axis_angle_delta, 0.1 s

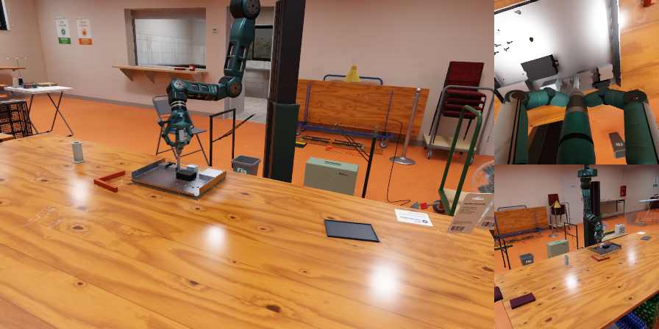R 356 230 118, 4 -4 -100, 27 -96 5, 24, tips 0 -21 134, 18 10 134, -17 10 134. Base. Camera 231 1474 494, -12 -93 -34, -99 11 5

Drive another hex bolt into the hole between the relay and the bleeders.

position: 0.0 0.0 0.1; gripper: 0.9; thumb: 0.1 1.4 -1.1; index: -1.4 -1.7 -1.5; middle: 0.7 -0.3 -0.4
base: 0.0 0.0 0.0
